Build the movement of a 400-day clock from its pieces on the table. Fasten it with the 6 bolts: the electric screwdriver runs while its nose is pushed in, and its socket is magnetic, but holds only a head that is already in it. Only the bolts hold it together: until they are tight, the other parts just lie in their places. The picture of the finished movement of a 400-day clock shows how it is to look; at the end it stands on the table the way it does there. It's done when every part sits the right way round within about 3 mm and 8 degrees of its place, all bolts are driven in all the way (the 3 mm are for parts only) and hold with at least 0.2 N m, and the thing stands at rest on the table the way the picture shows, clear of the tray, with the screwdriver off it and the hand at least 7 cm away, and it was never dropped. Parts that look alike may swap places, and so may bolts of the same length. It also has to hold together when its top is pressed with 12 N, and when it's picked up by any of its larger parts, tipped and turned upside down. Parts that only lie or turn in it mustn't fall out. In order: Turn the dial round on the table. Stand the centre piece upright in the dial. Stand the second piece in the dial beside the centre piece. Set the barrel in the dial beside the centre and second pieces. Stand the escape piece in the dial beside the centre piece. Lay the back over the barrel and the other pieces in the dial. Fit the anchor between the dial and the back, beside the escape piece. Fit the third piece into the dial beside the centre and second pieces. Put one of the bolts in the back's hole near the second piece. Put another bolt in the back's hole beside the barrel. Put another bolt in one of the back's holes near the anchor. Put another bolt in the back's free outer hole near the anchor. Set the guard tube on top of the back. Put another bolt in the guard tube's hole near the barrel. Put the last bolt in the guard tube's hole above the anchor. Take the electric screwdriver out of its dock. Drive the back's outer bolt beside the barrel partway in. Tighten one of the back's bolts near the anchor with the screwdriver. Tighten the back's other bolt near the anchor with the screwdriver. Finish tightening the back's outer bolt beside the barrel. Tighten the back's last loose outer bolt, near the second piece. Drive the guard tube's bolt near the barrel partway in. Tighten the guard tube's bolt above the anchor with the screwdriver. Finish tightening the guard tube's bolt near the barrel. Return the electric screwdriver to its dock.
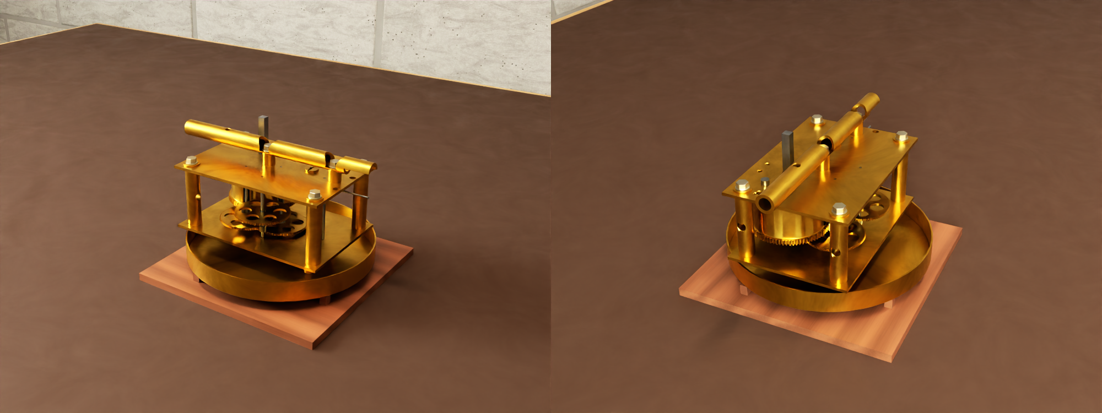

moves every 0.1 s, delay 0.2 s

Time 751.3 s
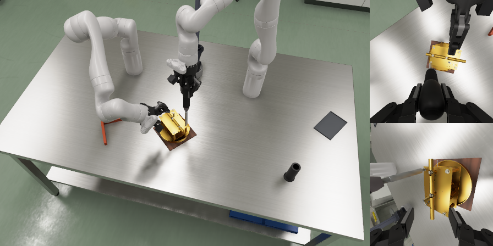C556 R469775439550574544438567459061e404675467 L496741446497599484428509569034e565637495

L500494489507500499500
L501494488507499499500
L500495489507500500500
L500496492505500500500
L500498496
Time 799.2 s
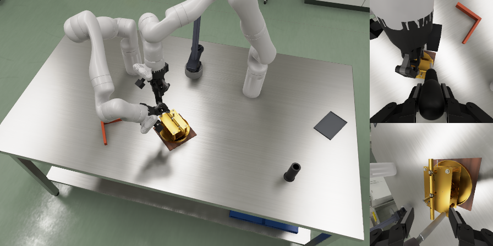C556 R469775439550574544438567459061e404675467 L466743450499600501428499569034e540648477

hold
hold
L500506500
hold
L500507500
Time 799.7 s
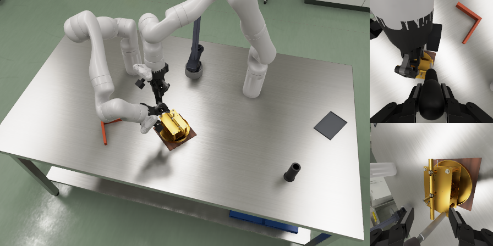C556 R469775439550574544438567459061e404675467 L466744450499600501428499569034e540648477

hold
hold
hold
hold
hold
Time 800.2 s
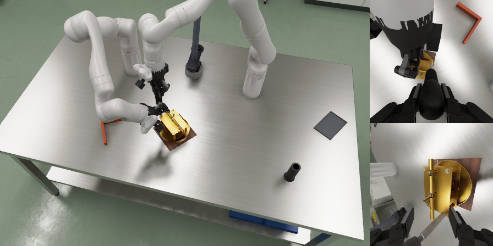C556 R469775439550574544438567459061e404675467 L466744450499600501428499569034e539648477

L500507500
hold
hold
hold
hold
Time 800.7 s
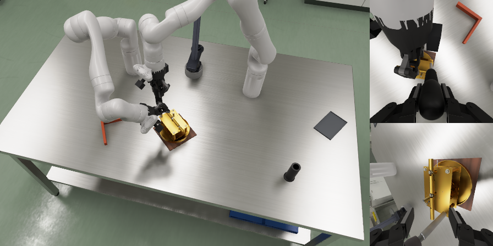C556 R469775439550574544438567459061e404675467 L466744450499600501428499569034e539648477

hold
hold
hold
L500507500
hold
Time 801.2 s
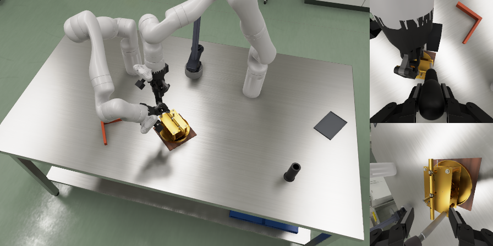C556 R469775439550574544438567459061e404675467 L466744450499600501428499569034e539649477

hold
hold
hold
hold
hold
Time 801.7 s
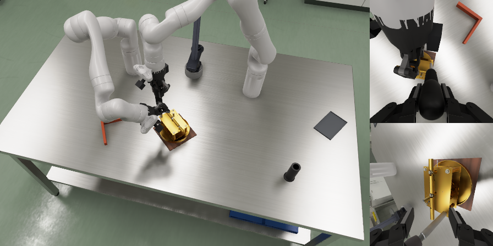C556 R469775439550574544438567459061e404675467 L466744450499600501428499569034e539648477

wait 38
L500505500
L500503500
L500501500
L500500500
L500498500
L500495500
L500487501
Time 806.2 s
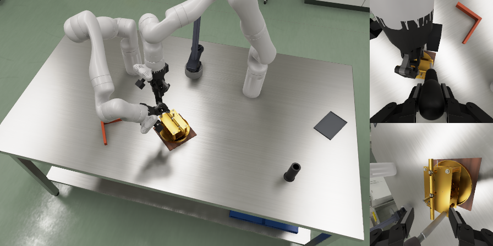C556 R469775439550574544438567459061e404675467 L466744450499600501428499569034e540648477

R500500500500500500464 L501477503
R499496501498501500500 L504468511
R499492503494503499500 L508465519
R499486506490506498500 L512460525
R498484509487508498500 L515459525
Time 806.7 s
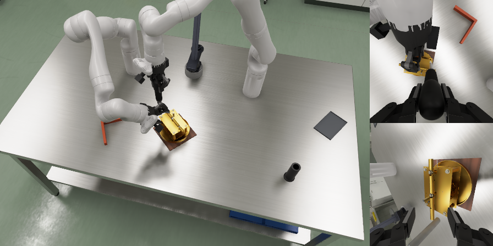C556 R469775440550575544438566459046e404674468 L467736451498600501428498569034e542647479

R497484513485509498500 L517466521
R496488517485509498500 L517473514
R496495519484509498500 L519487502
R497501520484509498500e497471548 L520502490
R497507518485508498500e501478540 L516516479
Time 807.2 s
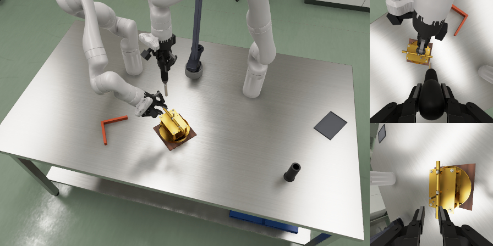C556 R468768445557580519434559453025e398657488 L474717463498600500428498569034e551641487

R496511514486508498500 L508523475
R496513510487508499500 L503525476
R498513508489507499500 L501523479
R498512505490506499500 L500520482
R498512504492505499500e469512498 L500518484
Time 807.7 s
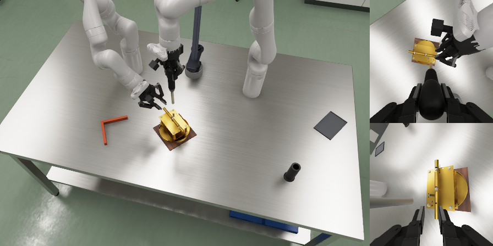C556 R467771453561579490429548449025e395648506 L480725454499600501428498569034e555641485

R498510504493504499500 L500516489
R499508503495503500500 L499514493
R499504501497502500500 L499508497
L500503499
hold
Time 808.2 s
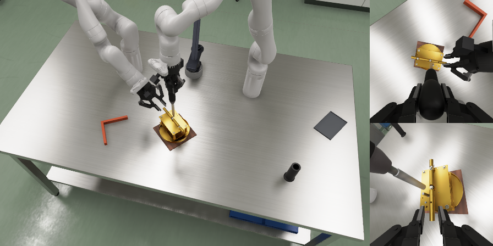C556 R466777455560576474425542449025e380654505 L480735447499600501428498569034e552643481

hold
hold
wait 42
R501501500500500500494
R502504500
R505507499
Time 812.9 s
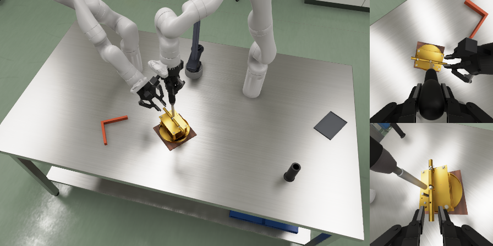C556 R466777455560576473425541449025e378655504 L480736446498600501428498569034e552643481

R507511498500499500505
R508512498
R507511498
R507509498
R505507498499500500500
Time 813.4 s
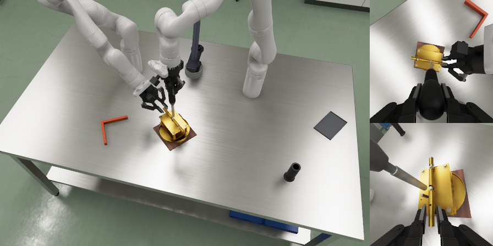C556 R468781454560575474425542448019e374661497 L480736446498600501428499569034e552643481

R504505498
R503504499
R503504499
hold
R501501500
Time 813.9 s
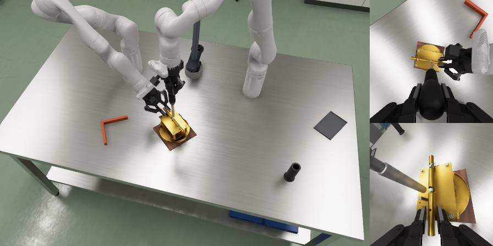C556 R471785453560575473425541448019e371668490 L480736446498600501428498569034e552643481

hold
hold
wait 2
Re511491501
hold
hold
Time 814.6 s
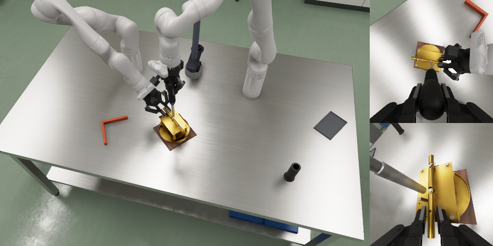C556 R472786453560575473425541448019e371669489 L480736446498600501428498569034e552643481

R500501500
hold
hold
hold
hold
hold
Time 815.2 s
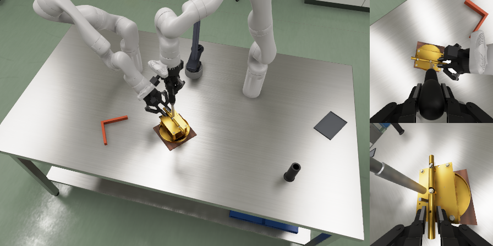C556 R472786453560575473425541448019e373667490 L480736446498600501428498569034e552643481

hold
hold
hold
R499500500500501500500
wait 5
R500501500500500500482
hold
hold
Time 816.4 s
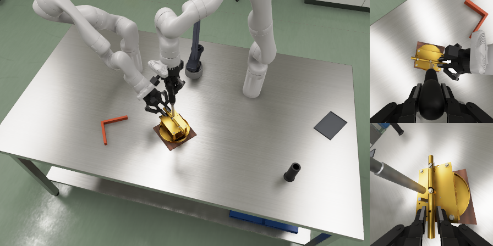C556 R472786453560575473425541448019e373667490 L480736446498600501428498569034e552643481

hold
hold
hold
hold
hold
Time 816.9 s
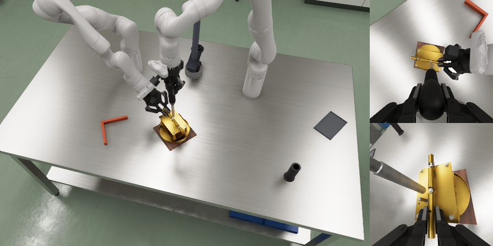C556 R471786453560575473425541448012e373667490 L480736446498600501428498569034e552643481

hold
hold
hold
hold
hold
